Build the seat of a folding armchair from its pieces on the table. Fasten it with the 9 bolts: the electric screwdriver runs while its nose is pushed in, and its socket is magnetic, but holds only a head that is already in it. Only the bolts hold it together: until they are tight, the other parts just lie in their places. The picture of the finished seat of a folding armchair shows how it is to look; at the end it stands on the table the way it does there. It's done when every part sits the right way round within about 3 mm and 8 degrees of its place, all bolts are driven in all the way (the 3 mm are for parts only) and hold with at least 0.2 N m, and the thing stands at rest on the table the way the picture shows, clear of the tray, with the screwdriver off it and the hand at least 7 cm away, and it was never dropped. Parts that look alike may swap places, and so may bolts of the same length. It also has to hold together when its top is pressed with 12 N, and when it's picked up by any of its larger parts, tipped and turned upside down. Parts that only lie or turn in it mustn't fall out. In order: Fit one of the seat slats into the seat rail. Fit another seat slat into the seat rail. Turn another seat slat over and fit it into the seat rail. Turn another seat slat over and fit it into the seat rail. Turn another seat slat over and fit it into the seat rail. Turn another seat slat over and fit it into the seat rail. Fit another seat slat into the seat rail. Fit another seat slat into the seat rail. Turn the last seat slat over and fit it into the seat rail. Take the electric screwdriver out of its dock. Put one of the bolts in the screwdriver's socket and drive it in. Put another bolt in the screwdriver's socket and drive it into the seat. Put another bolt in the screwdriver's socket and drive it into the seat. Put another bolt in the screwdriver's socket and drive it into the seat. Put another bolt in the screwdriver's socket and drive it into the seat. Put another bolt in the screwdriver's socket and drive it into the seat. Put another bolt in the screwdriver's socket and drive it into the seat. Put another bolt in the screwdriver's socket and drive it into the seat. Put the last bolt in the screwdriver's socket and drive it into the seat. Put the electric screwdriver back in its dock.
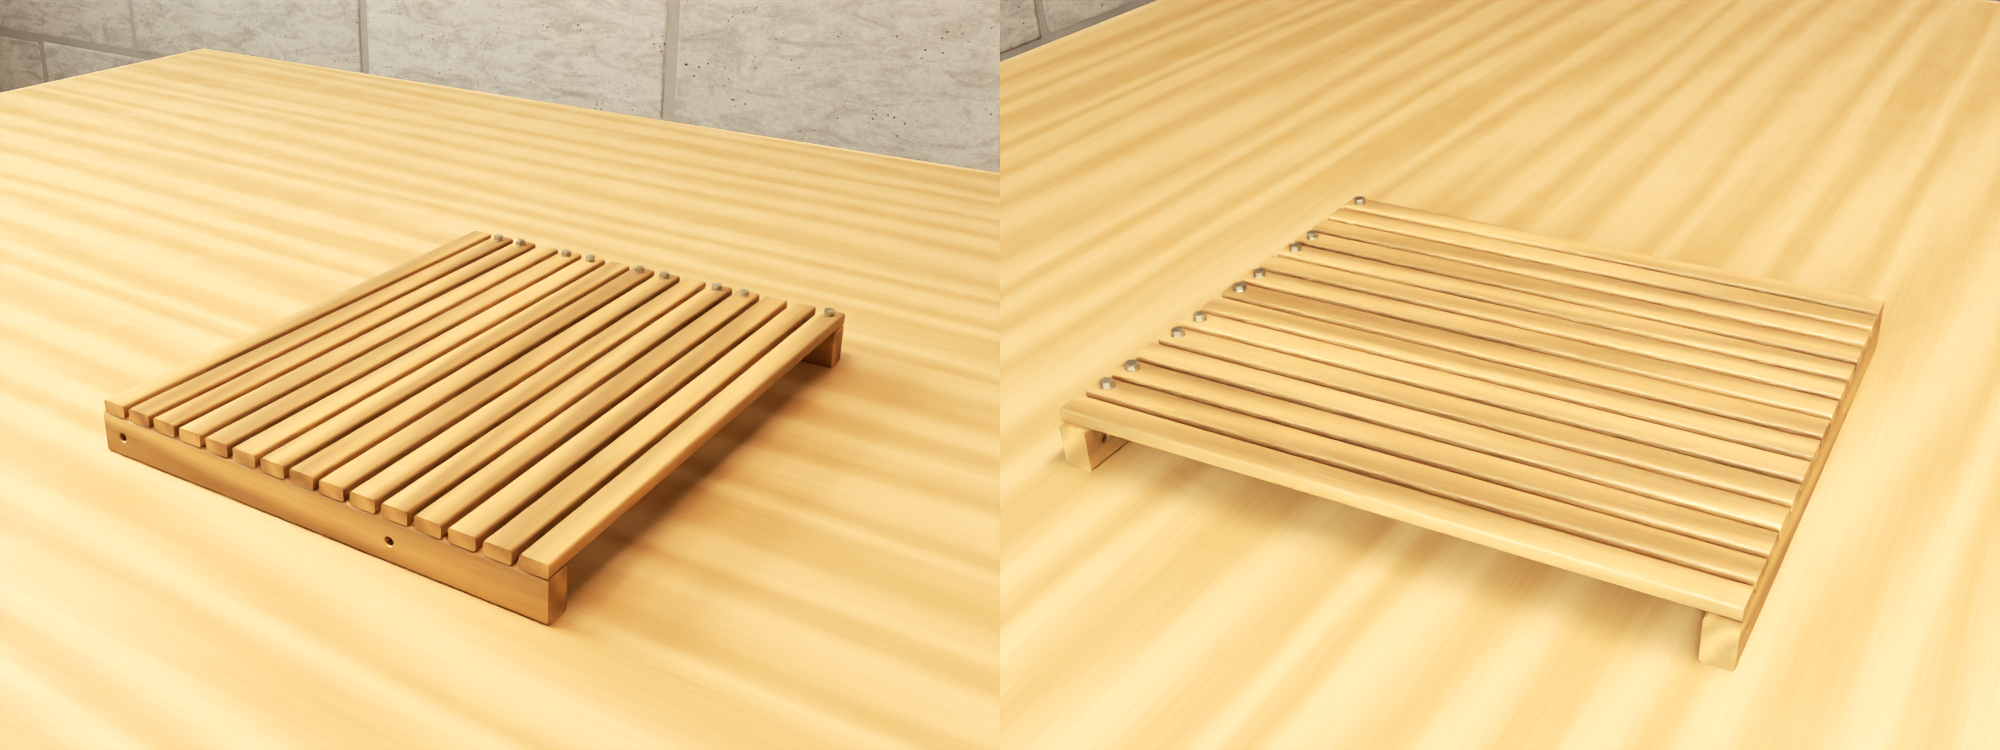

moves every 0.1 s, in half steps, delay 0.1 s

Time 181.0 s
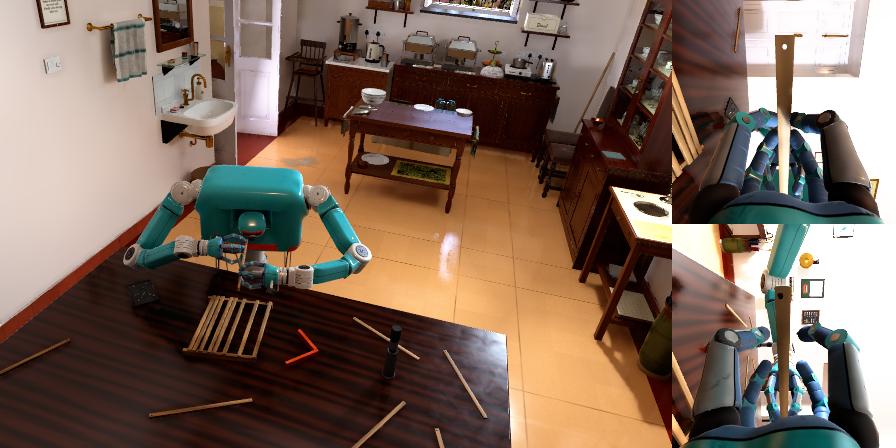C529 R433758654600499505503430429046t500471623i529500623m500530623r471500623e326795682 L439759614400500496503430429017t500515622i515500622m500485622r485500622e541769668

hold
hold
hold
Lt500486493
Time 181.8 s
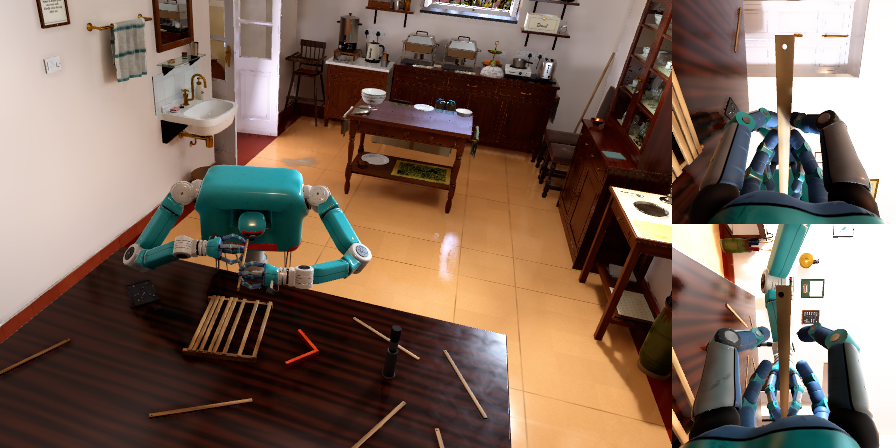C529 R431759653600499505503430429046t500471623i529500623m500530623r471500623e324795683 L439759614400500496503430429017t500515622i515500622m500485622r485500622e541769668

R418502498500498508500t500498500i502500500m500502500r498500500 L504496502i478499487r524499485
R422508496498500521500 L520498503i478499487r524499485
R434512494499500534500t500498500 L532504502499500493500i478499487r524499485
R444514493497500544500 L530516497499500476500i478499487r524499485
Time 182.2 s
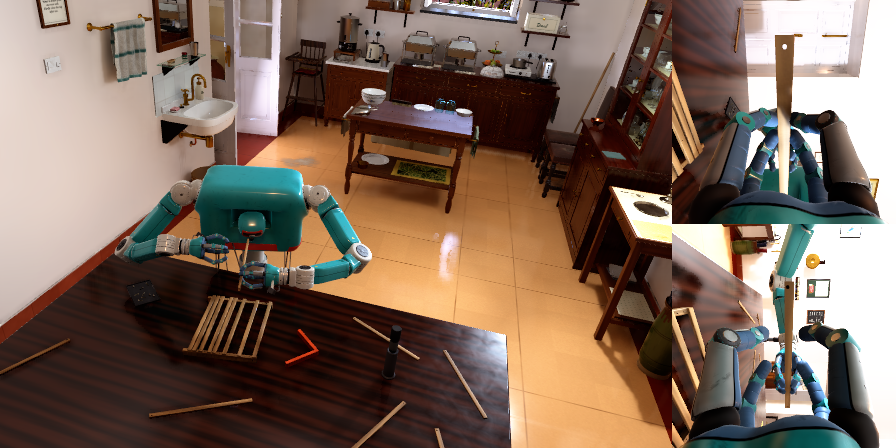C529 R415760653600507505508430429048t500469623i530500623m500531623r469500623e313791690 L441759614400500496503430429017t500515622i515500622m500485622r485500622e542769669

R448518494497500549500 L517526489500502462500i478499487r524499485
R448520494497500549500 L509532483498502455500i478499487r524499485
R448520494499500551500 L506536483497500450500i478499487r524499485
R451520494499500551500 L508534485497500450500i478499487r524499485
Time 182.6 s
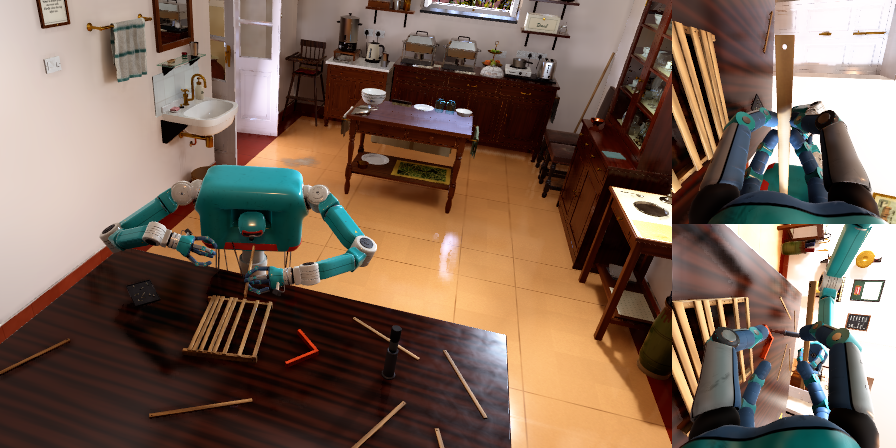C529 R403766651591541505532436431050t500468623i531500623m500531623r469500623e302774687 L445765612403524497485431429017t500515622i515500622m500485622r485500622e546758666

R451520494497500549500 L506532486499502449500i478499487r524499485
R452522493497500549500 L505532485499502449500i478499487r524499485
R452522493499500551500 L502532487497502450500i478499487r524499485
R452522493499500551500 L503532489497502450500i478499487r524499485
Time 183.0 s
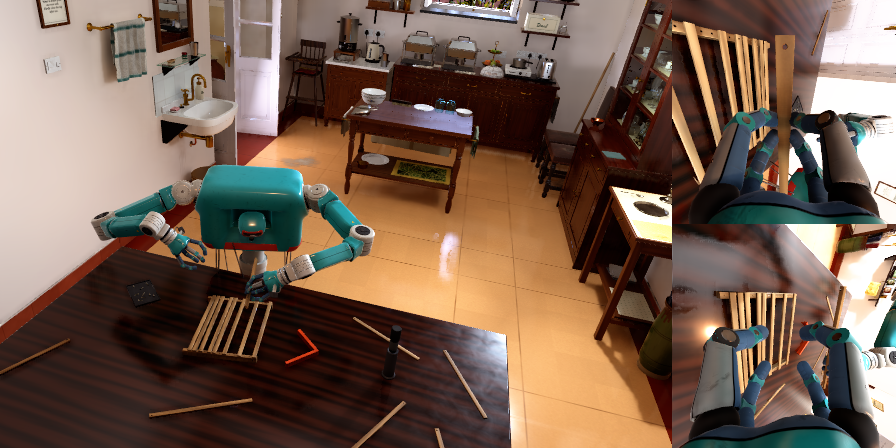C529 R392772649570572504554451432050t500468623i531500623m500531623r469500623e298759683 L447774608419558497460440431017t500515622i515500622m500485622r485500622e541742660

R452520493497500552500 L505532487499502449500i478499487r524499485
R452522493497500552500 L503534486499502449500i478499487r524499485
R451522492497500549500 L500536486500502450500i478499487r524499485
R452522493499500548500 L503536486500504450500i478499487r524499485
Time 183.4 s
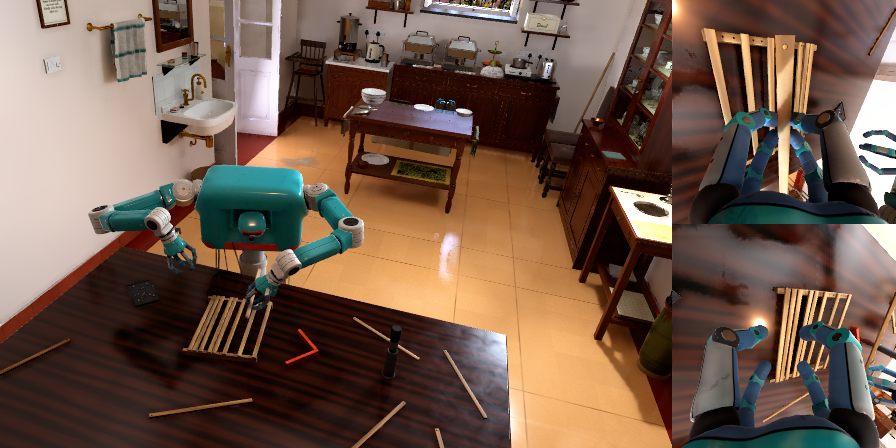C529 R381778647537593502569474432050t500468623i531500623m500531623r469500623e299750677 L448783605446584497439459432017t500515622i515500622m500485622r485500622e530732655

R455520496499500545500 L503536486500504450500i478499487r524499485
R468514498498500535500 L502536487500502450500i478499487r524499485
R479506498498500524500 L502532490500502456500i478499487r524499485
R490500501e504488493 L502522493501502466500i478499487r524499485
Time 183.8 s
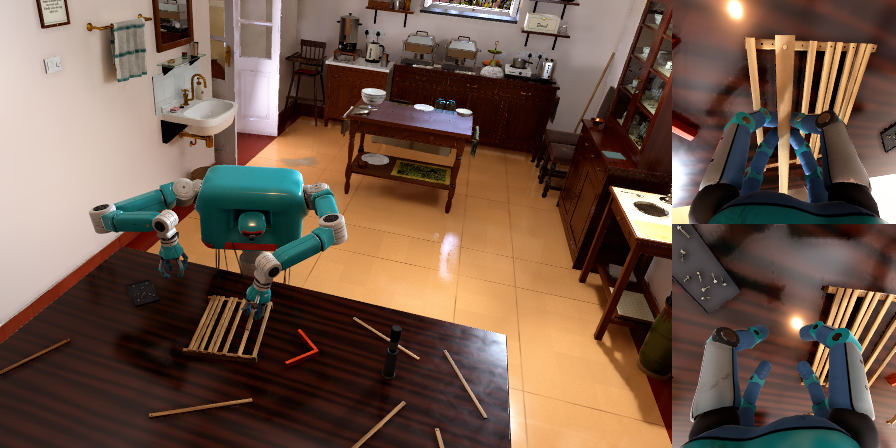C529 R371783646506600501574496433050t500468623i531500623m500531623r469500623e302746672 L450792601480598499427484433017t500515622i514500622m500485622r485500622e513728650

L503514497501502477500i478499487r524499485
R500498503 L500506500500502489500i478499487r524499485
Li478499487r524499485
Li478499487r524499485
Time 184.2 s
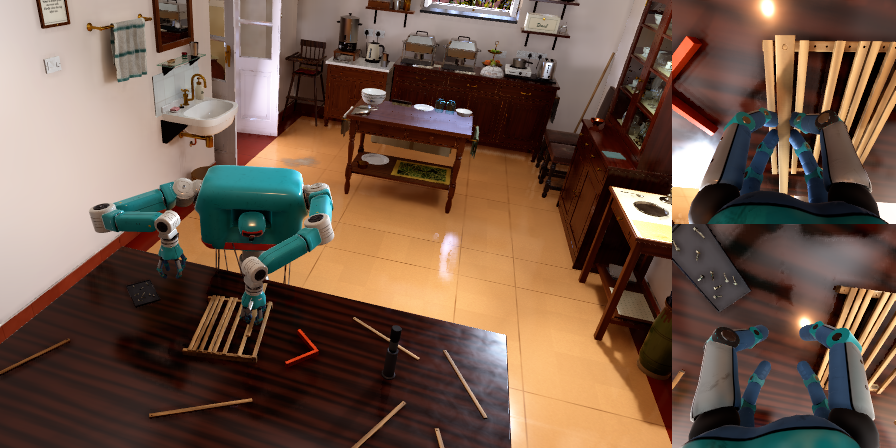C529 R369784646501600501574500433050t500468623i531500623m500531623r469500623e303745671 L450796600498600500425499434017t500515622i514500622m500485622r485500622e502729650

L501496501i478499487r524499485
Li478499487r524499485
Li478499487r524499485
Li478499487r524499485
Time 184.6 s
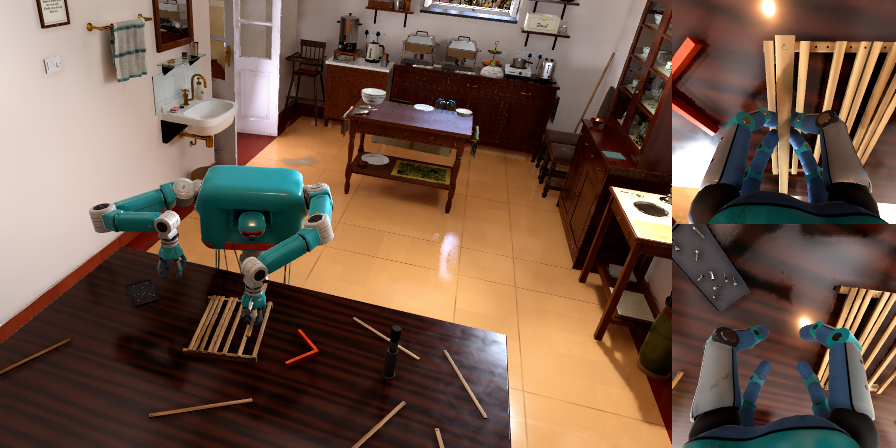C529 R369784645501600501574499433050t500468623i531500623m500531623r469500623e303745671 L451797600498600500425499434017t500515622i514500622m500485622r485500622e502729650

Li478499487r524499485
Li478499487r524499485
Li478499487r524499485
Li478499487r524499484
Li478499487r524499484
Li478499487r524499484
Li478499487r524499485
Li478498487r524499485
Li478498487r524499485
Li479498487r524498485
Li479498487r524498485
Li479498487r524498485
Li479498487r524498485
Li479498487r524498485
Li479498488r524498485
Li479498488r524498485
Li479498488r524498485
Li478498487r524498485
Li478498487r524498485
Li478498487r524498485
Li479498487r524498485
Li479498488r524498485
Li479498488r524498485
Li479498488r524498485
Li478498487r524498485
Li478498487r524498485
Li479498488r524498485
Li479498488r524498485
Li479498488r524498485
Li478498487r524498485
Li478498487r524498485
Li479498488r524498485
Li479498488r524498485
Li479498488r524498485
Li478498487r524498485
Li478498487r524498485
Li478498487r524498484
Li479498487r524498484
Li479498488r524498485
Li479498488r524498485
Li478498488r524498485
Li478498487r524498485
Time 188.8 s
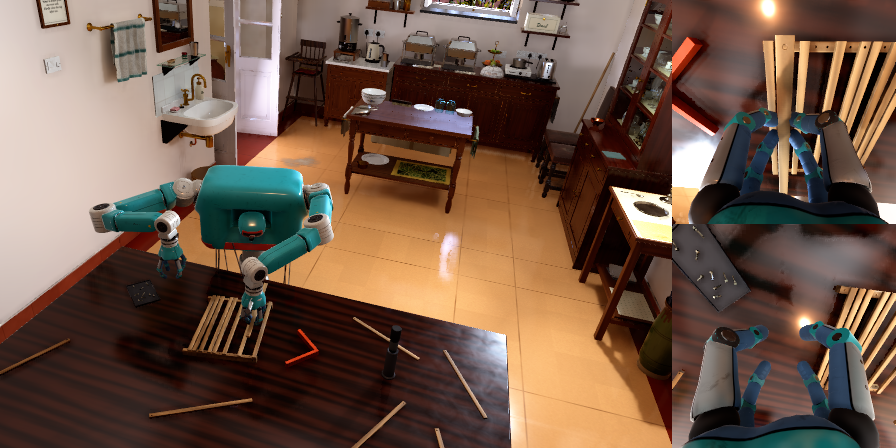C529 R369784645501600501574499433050t500468623i531500623m500531623r469500623e303745671 L451797600498600500425499434016t500515622i515500622m500485622r485500622e502729650

Li478498487r524498485
L501506501497500500500t500490495i483497491m500518490r519498489
L503524503496500498500t500493496i487498493m500515492r516498491
L504540502496500498500t500495498i489498495m500512494r513498493e500514500
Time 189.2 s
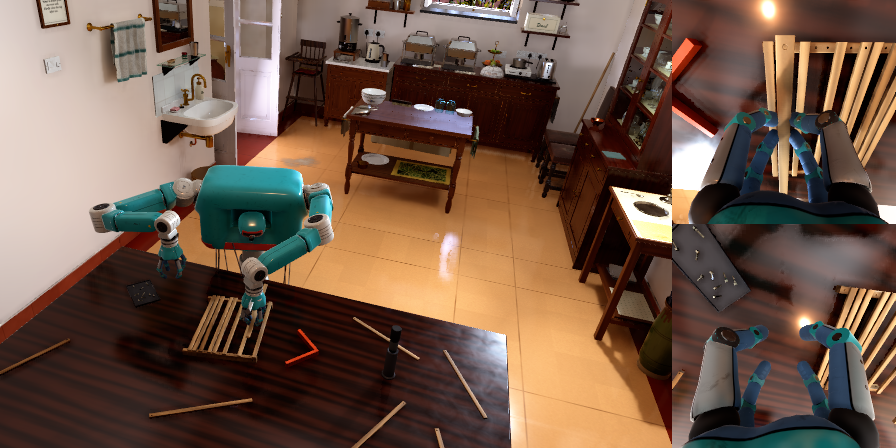C529 R369784646501600501574499433050t500468623i531500623m500531623r469500623e303745671 L451798600498600498424498435017t500515622i515500622m500485622r485500622e503729649

L501552499494500500500t500496498i491498496m500510495r511498494
L501552499494500500500t500497499i493498497m500509496r510498495
L501544501i494498497m500508496r509498495
L501530501497500500500t500497499i494498498m500507497r509498496
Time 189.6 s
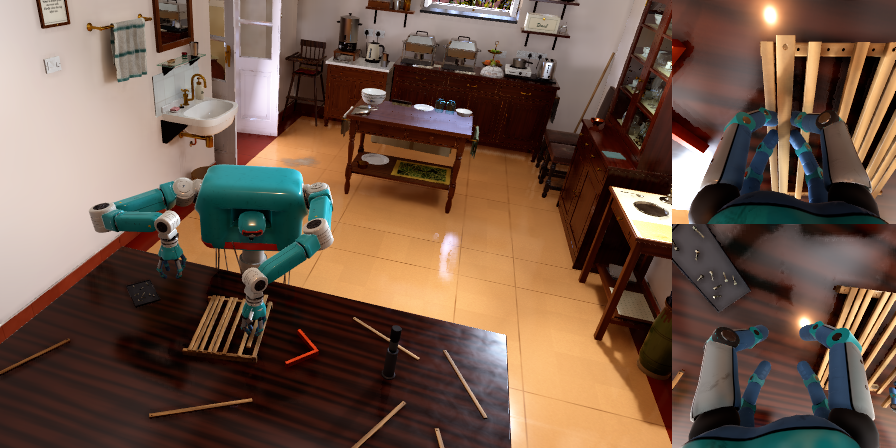C529 R369784645501600501574499433050t500468623i531500623m500531623r469500623e303744671 L451810600499600495424496435019t500516622i515500623m500485622r484500622e502734649

L501526501t500498499i495498498r508498496
L500518503i495498498m500506497r508498497
L500508503i495498498r508498497
Li495498498r507498497
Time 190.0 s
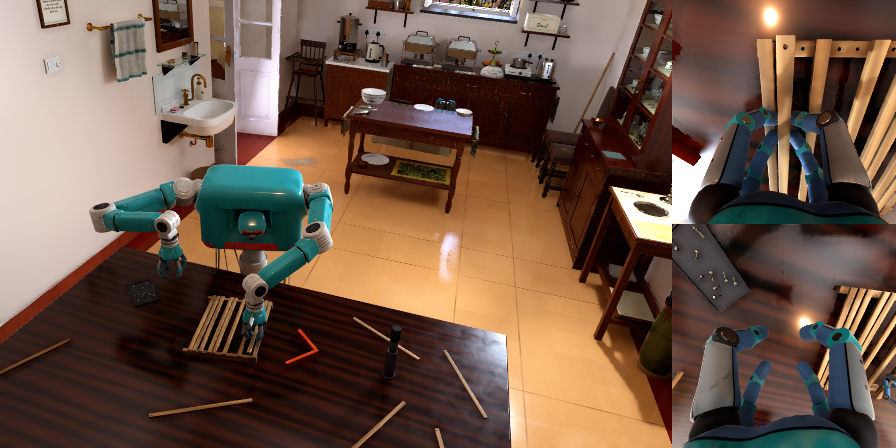C529 R370784645501600500574499433050t500468623i531500623m500531623r469500623e303744671 L452815600499600494425496435019t500517623i516500623m500484622r484500622e502737649

Lt500498499i495498498r507498497
Li496498498m500506498r507498497
Li496498498r507498497
Li496498498r507498497
Li496498498r507498497
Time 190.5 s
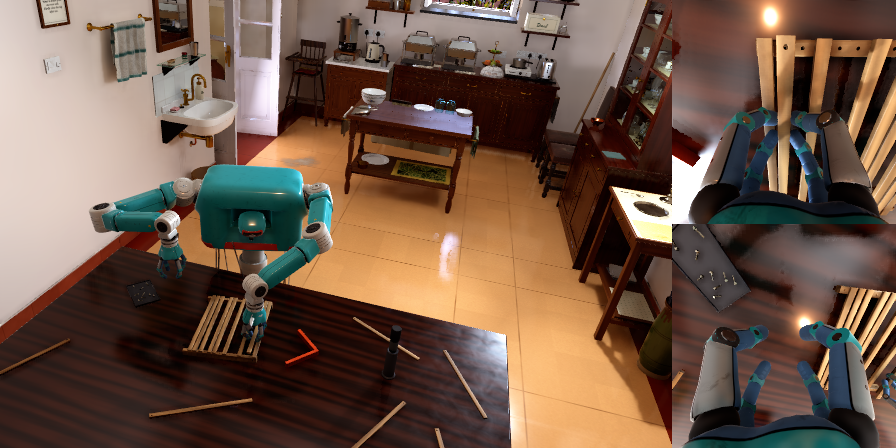C529 R369784645501600500574499433050t500468623i531500623m500531623r469500623e303744671 L452815600499600494424496435020t500517623i516500623m500484623r484500623e502738649

Li496498498r507498497
Li496498498r507498497
Li496498498r507498497
Li496498498r507498497
Li496498498r507498497
Li496498498r507498496
Li496498498r507498496
Li496498498r507498497
Li496498498r507498497
